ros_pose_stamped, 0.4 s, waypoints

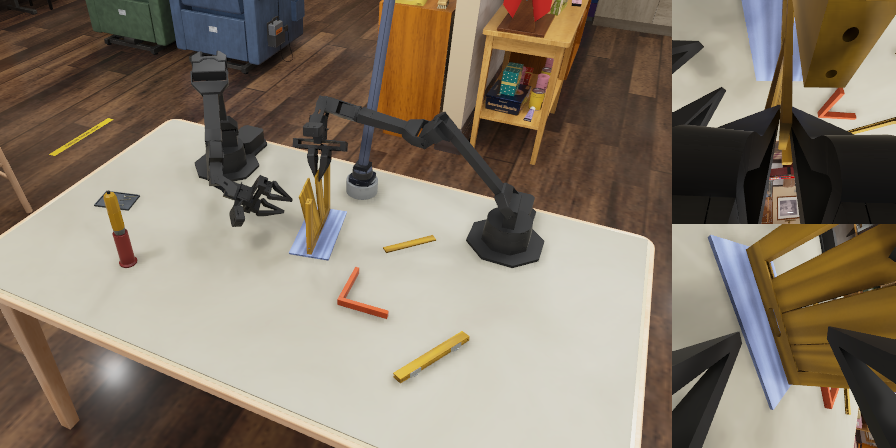R 275 -125 844, -39 81 -43, 13 51 85, 65. L 218 -45 930, 57 17 -81, -20 98 7, 5. Camera 1441 582 1843, -71 -33 -62, -43 90 0
right_pose: {position: {x: 0.2751, y: -0.1247, z: 0.8445}, orientation: {x: 0.044, y: -0.845, z: -0.492, w: 0.204}}
right_gripper: {position: 0.0645}
left_pose: {position: {x: 0.2178, y: -0.0454, z: 0.9299}, orientation: {x: -0.086, y: 0.946, z: 0.065, w: 0.305}}
left_gripper: {position: 0.0051}

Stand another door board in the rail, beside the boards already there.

right_pose: {position: {x: 0.2751, y: -0.1247, z: 0.8443}, orientation: {x: 0.044, y: -0.845, z: -0.492, w: 0.204}}
left_pose: {position: {x: 0.2185, y: -0.0452, z: 0.9299}, orientation: {x: -0.087, y: 0.946, z: 0.065, w: 0.305}}
left_gripper: {position: 0.0451}
